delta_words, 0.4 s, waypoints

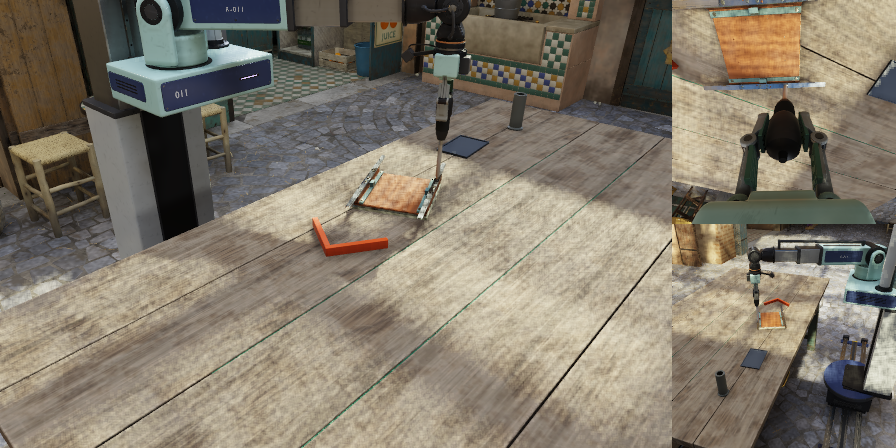R 245 404 1227, -1 100 -2, 33 2 94, 37. Base. Camera 610, 0 50 87, 100 0 0

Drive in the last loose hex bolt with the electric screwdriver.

R right 1 down 2 away 1 tipaway 0 close 37 B500500500
